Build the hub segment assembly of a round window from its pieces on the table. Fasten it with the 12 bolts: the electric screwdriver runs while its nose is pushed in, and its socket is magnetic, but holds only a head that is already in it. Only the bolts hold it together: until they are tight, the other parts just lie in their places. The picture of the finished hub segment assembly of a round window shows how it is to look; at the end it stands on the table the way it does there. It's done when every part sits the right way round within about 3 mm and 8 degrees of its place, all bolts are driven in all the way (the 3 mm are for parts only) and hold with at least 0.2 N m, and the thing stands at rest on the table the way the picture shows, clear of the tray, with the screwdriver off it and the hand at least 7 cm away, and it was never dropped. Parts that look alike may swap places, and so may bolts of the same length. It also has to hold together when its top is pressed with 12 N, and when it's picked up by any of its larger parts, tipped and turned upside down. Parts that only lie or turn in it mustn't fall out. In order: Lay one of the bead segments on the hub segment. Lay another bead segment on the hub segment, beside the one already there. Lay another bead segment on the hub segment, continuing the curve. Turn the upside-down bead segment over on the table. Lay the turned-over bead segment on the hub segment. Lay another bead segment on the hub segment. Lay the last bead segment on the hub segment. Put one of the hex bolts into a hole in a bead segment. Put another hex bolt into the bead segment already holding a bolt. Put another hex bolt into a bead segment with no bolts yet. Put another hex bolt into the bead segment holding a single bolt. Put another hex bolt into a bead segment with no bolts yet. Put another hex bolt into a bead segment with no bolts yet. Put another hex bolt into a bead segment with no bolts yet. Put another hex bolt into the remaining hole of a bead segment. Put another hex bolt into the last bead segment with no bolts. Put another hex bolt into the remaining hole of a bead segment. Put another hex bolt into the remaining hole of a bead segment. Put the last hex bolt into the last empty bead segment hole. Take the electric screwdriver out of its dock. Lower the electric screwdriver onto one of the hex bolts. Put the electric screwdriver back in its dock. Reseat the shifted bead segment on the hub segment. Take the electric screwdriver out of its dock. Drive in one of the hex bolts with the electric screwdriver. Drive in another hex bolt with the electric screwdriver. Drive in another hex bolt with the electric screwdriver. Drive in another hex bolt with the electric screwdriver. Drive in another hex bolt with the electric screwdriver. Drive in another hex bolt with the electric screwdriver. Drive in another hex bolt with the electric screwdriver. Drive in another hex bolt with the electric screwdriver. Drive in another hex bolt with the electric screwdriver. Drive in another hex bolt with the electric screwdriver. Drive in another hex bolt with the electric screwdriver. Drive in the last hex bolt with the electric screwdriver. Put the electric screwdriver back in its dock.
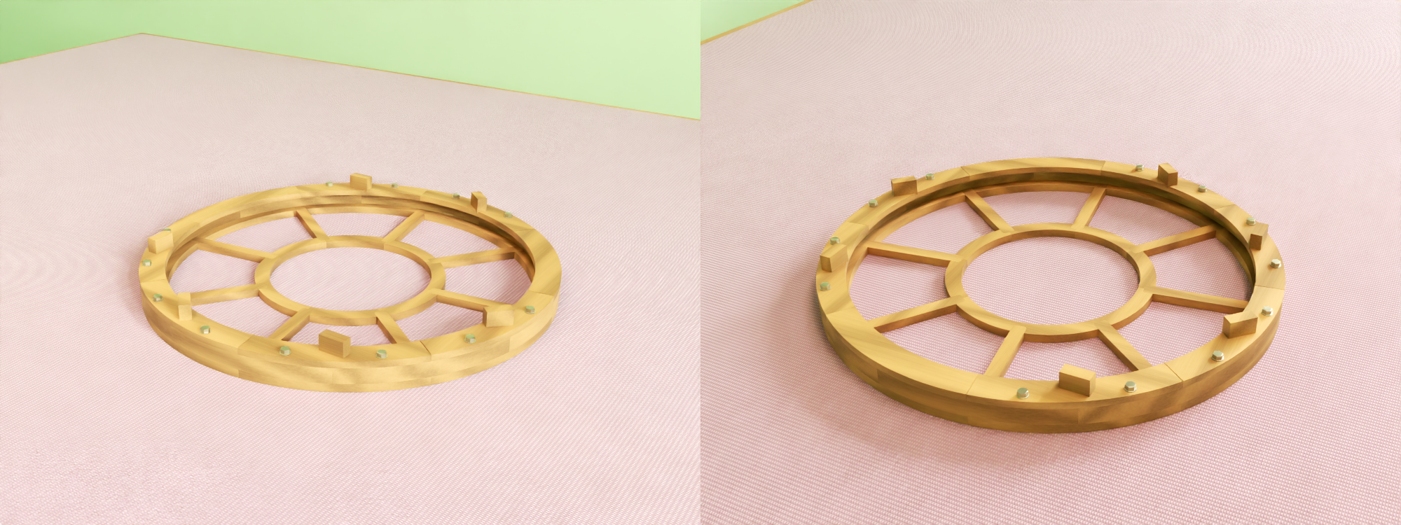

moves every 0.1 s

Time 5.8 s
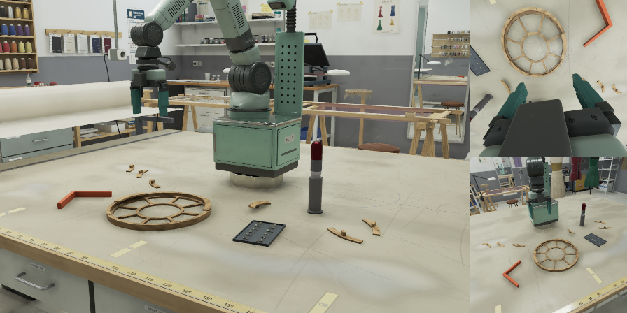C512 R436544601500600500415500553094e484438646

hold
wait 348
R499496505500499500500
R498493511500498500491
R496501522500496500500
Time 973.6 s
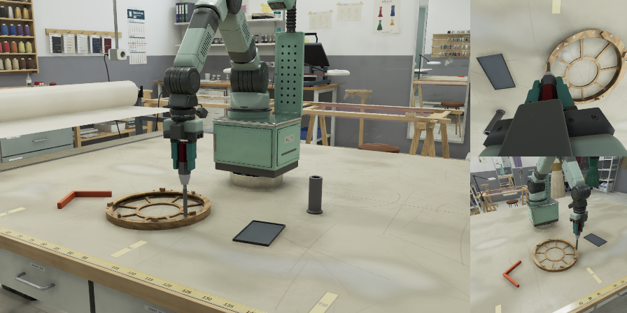C512 R465575556500600499406500535032e491459609

hold
R501504500
hold
R500504501
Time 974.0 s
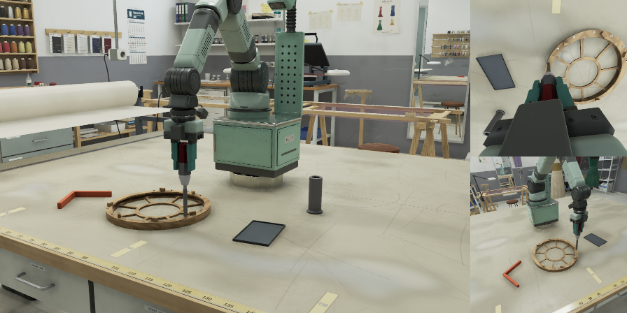C512 R465576556500600500406500535032e491459608

R500505501
hold
R501505501
hold
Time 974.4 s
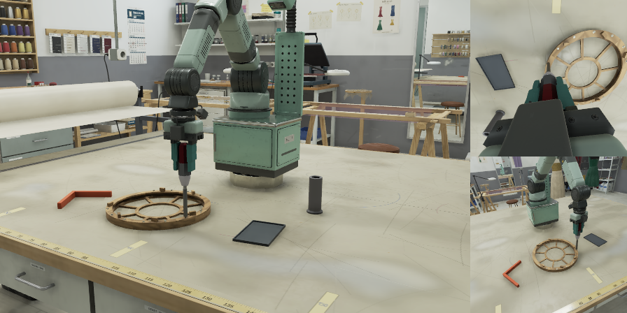C512 R465576556500600499406500535032e491459608

hold
hold
hold
R500504500
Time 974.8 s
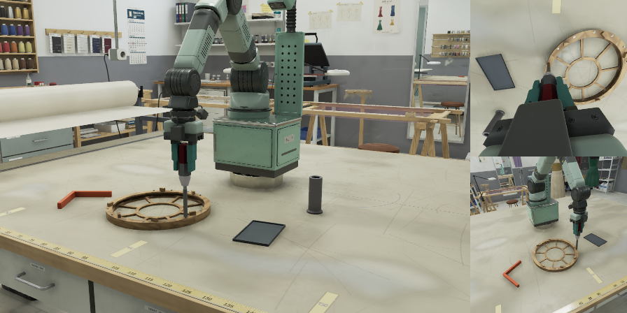C512 R465576556500600499406500535032e491459608

hold
hold
R500504501
hold
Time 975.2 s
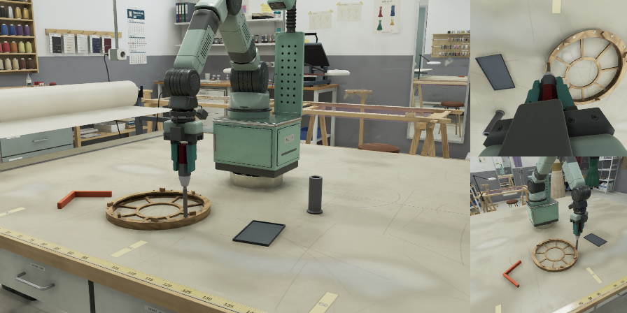C512 R465576556500600500406500535032e490460608

R500504501
R500504501
hold
hold
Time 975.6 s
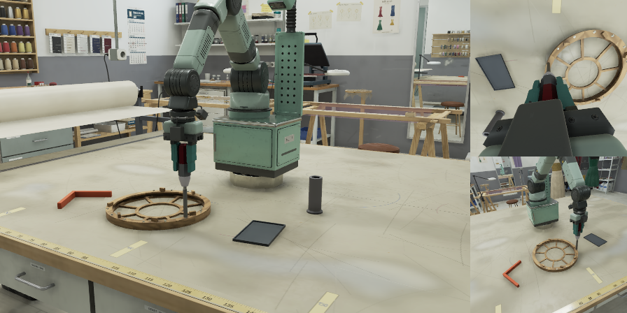C512 R465577556500600499406500535032e490460608

R500504501
R500505501
hold
hold
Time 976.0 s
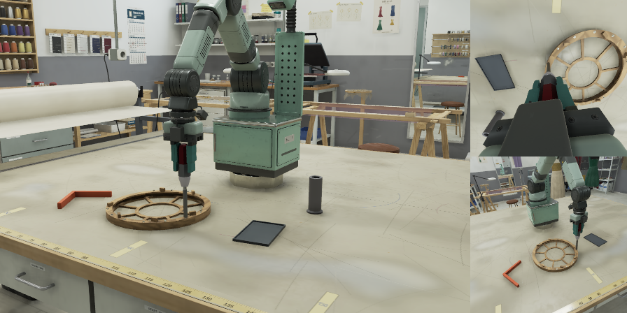C512 R465577556500600499406500535032e490460608

hold
hold
hold
R500505501
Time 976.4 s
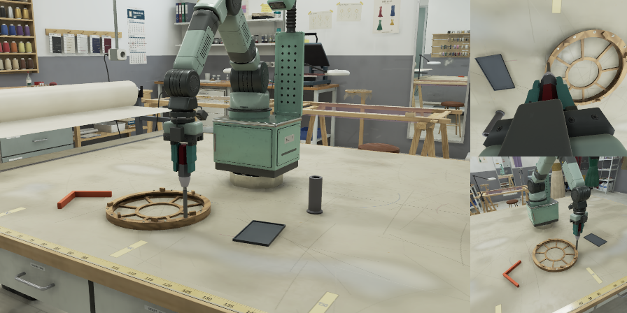C512 R465577556500600499406500535032e490460608

hold
hold
hold
R501504501
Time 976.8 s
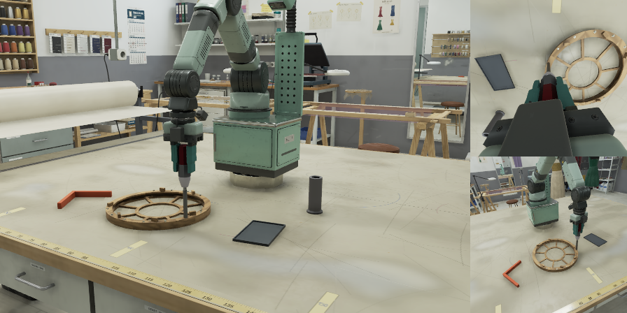C512 R465577556500600499406500535032e490460608

hold
R500504501
R500505501
hold
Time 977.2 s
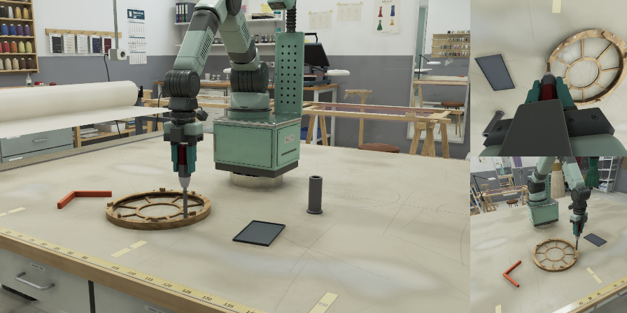C512 R465577556500600499406500535032e490460608

hold
hold
hold
hold
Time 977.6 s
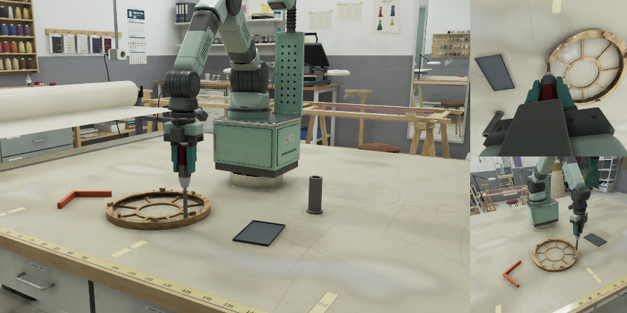C512 R465577556500600499406500534032e490460608

hold
hold
hold
hold
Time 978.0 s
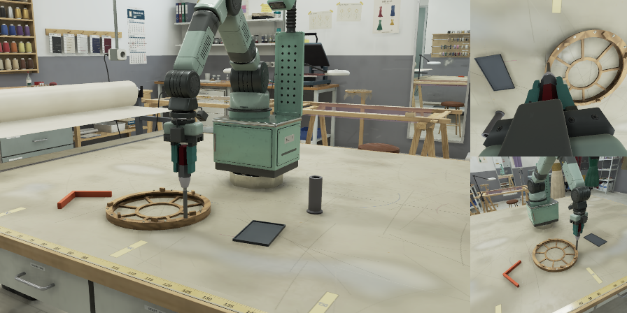C512 R465577556500600499406500535032e490460608

hold
hold
hold
hold
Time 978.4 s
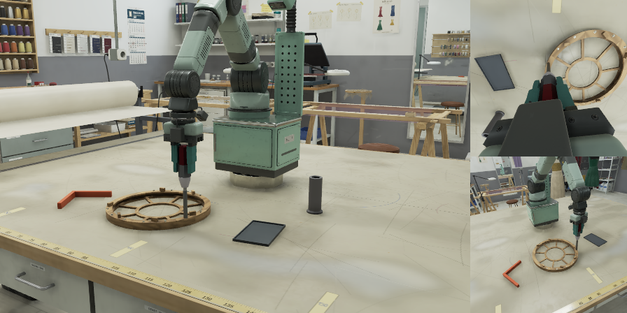C512 R465577556500600499406500535032e490460608

hold
hold
hold
hold
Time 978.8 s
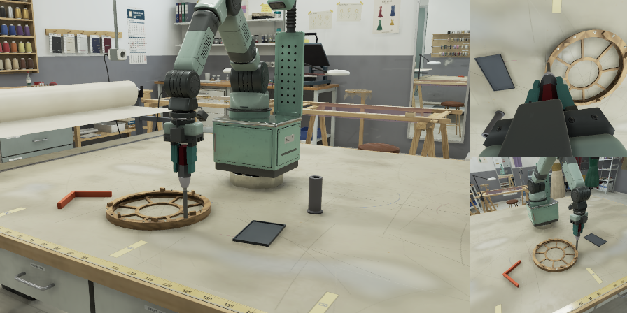C512 R465577556500600499406500535032e490460608

hold
hold
hold
hold
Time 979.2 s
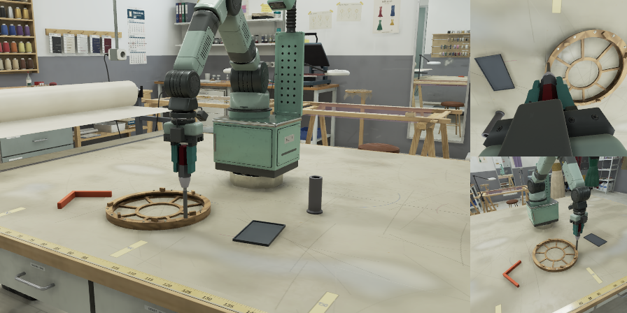C512 R465577556500600499406500535032e490460608

hold
hold
hold
hold
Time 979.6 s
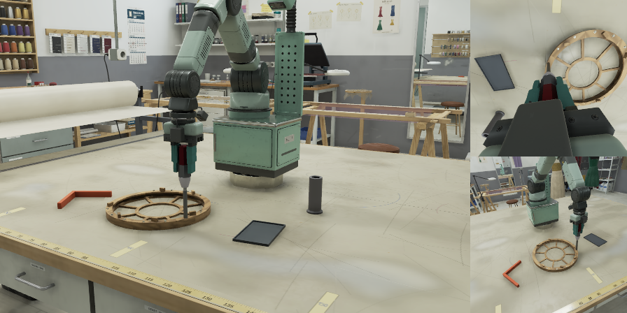C512 R465577556500600499406500535032e490460608

R500502501
R501500501
R501499502499500501500
R503499504498500503500
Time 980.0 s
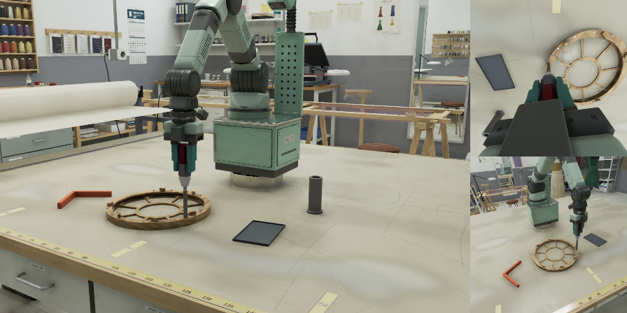C512 R466577556499600499406500535032e491459608

R505500507495500505500
R508501509493500507500
R509501511492500508500
R511502512491500510500
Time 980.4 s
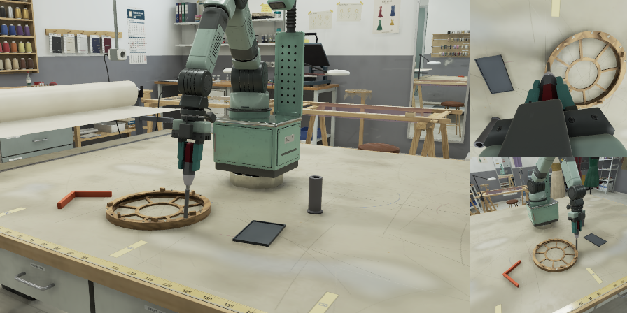C512 R469577560490599489407494535032e497454611

R511503512491500510500
R511504511491500509500
R510504510493500508500
R509503508494500506500
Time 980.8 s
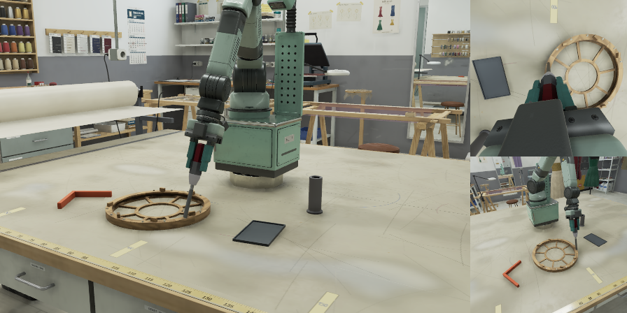C512 R473578564476594474408486536032e509452612

R508501507496500505500
R506497505498500502500
R502488503501500499500
R500482500503500496500
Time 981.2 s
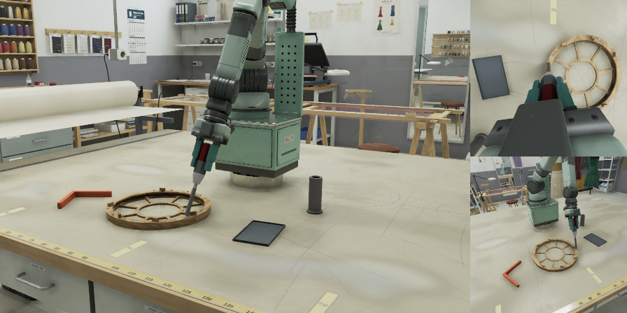C512 R475577566472592471408484537032e515451613

R499482498508500493500
R498485498511500490500
R498489498512500488500
R499493498512500488500
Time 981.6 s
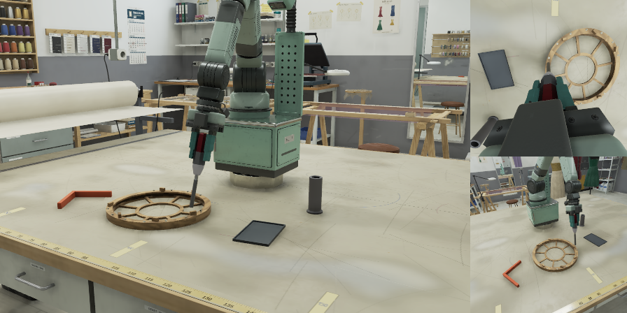C512 R475571566485598485407491535032e505447618

R499499498511500489500
R499502498510500490500
R499506499507500493500
R500507499504500496500
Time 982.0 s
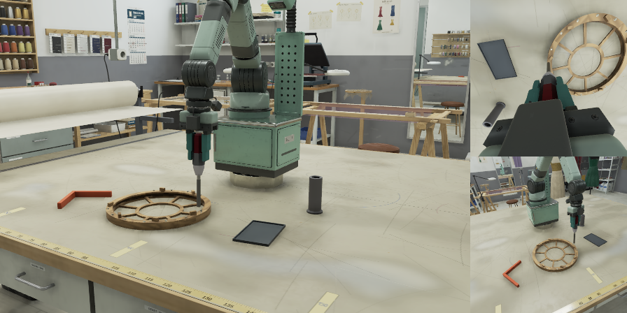C512 R474572565499600499406499535032e497451615

R500505500
R500501500500500500500
hold
hold
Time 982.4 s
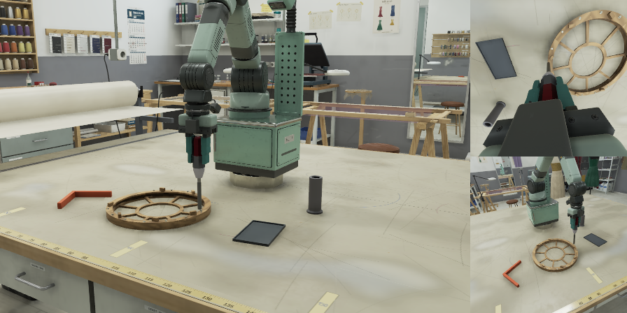C512 R474573565500600500406500535032e496452614

hold
hold
hold
hold
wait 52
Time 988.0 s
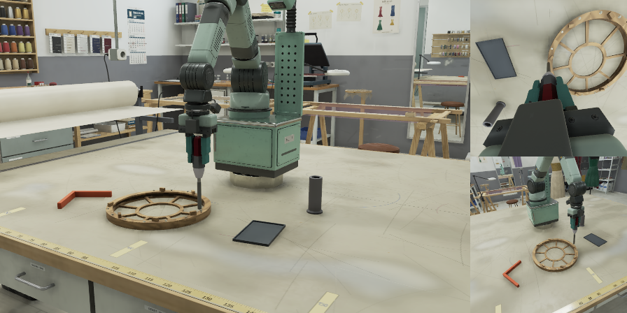C512 R474573565500600500406500535032e496452614

R501500502
R502500504
R502500505
R501500504
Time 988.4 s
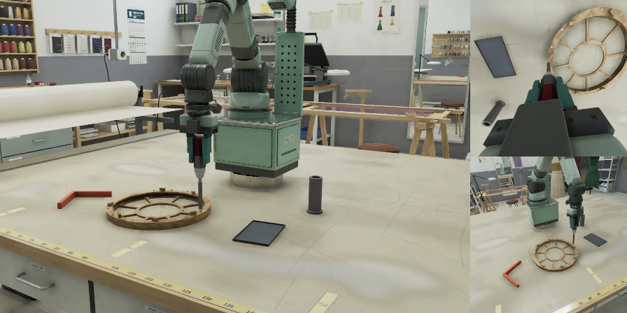C512 R475573567500600500406500535032e496452614

R501501503
R501501502
hold
R500501501
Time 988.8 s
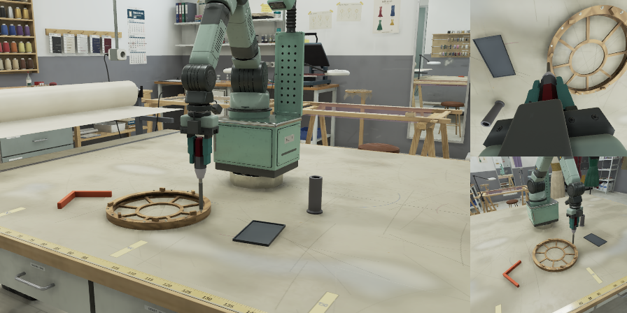C512 R475574567500600500406500535032e496452614

hold
hold
R500500500
hold
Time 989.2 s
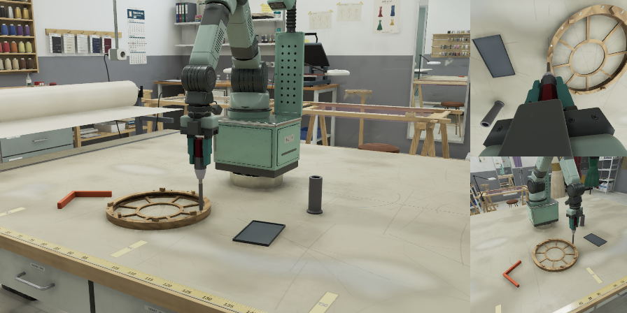C512 R475574567500600500406500535032e496452614

hold
R500501500
hold
R500502500
R500502501
R500503501
R500503501
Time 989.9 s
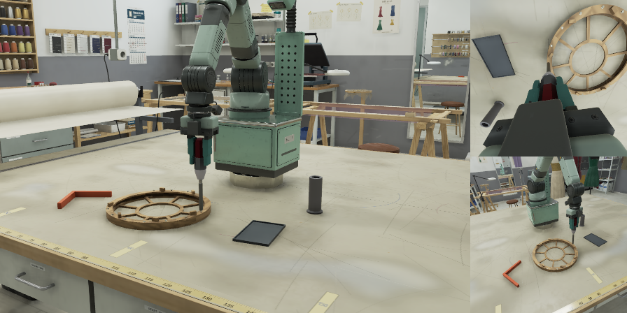C512 R475575568500600499406500535032e496452614

hold
R500503501
R500504501500500500500
R500505501
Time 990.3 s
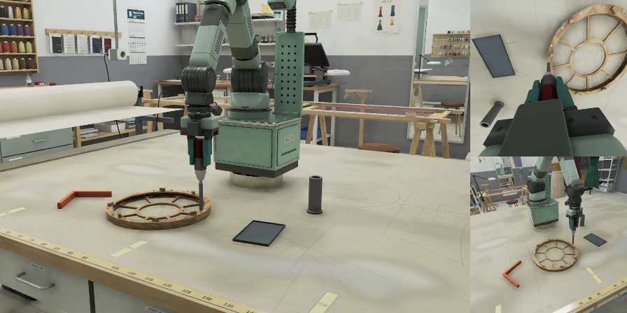C512 R475575568500600499406500535032e496452614

hold
R500505501
hold
R500505501
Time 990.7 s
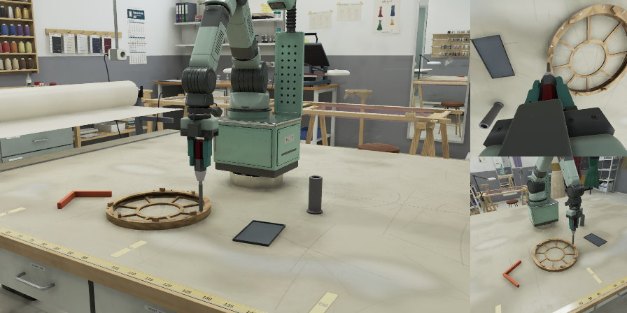C512 R475576568500600499406500535032e496452614

hold
R500505501
hold
hold
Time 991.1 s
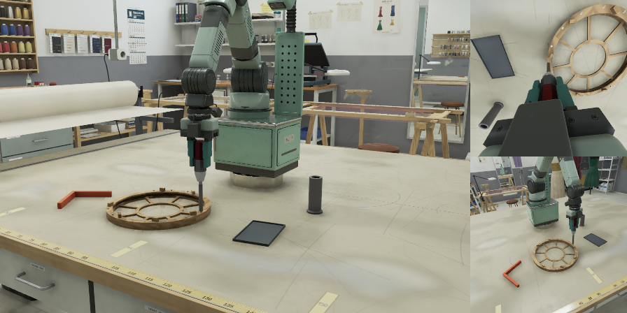C512 R475576568500600499406500535032e496453613

hold
hold
hold
hold
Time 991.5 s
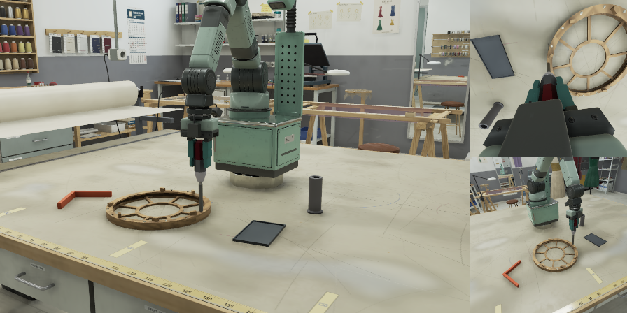C512 R475576567500600499406500535032e496453613

R500504501
hold
hold
R500504501
